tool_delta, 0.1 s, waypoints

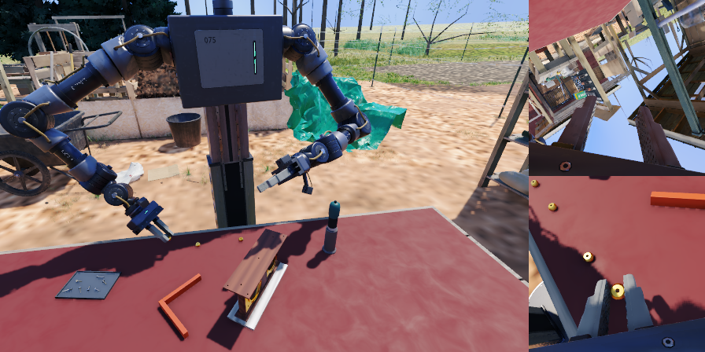R -343 598 676, 67 72 -18, -30 4 -95, 17. L -1 361 606, -71 9 -70, 49 -64 -58, 44. Base. Camera 665, -1 48 88, 100 2 0

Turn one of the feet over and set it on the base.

R581504512507525517484 L544455530500500500500 B500500500
